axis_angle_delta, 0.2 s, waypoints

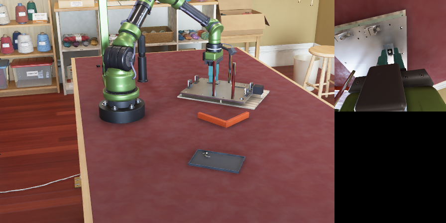R 423 210 44, 0 0 -100, 64 77 0, 21. Camera -162 -1522 617, 20 91 -37, 98 -22 -1

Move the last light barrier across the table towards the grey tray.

position: 0.0 -0.1 0.3
